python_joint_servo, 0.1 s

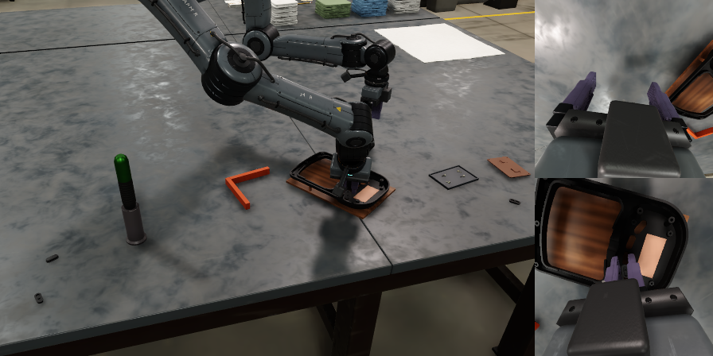R joints 50 11 -79 51 -57 -4 12, 472 0 32, -12 44 -89, 97 25 -1, 16. L joints 0 -2 8 98 -13 -97 5, 427 272 91, -1 0 -100, 0 -100 0, 94. Torso joints 542. Base. Camera 783 -1008 758, -40 72 -56, 87 49 0
right.servo_j([0.865, 0.196, -1.377, 0.887, -1.001, -0.068, 0.215])
right.gripper.move(0.016)
left.servo_j([-0.006, -0.030, 0.135, 1.706, -0.228, -1.700, 0.091])
left.gripper.move(0.094)
torso.move(0.542)
base.move(0.000, 0.000, 0.000)

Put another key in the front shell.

right.servo_j([0.867, 0.206, -1.372, 0.907, -1.007, -0.075, 0.225])
left.servo_j([-0.006, -0.029, 0.134, 1.706, -0.228, -1.700, 0.091])
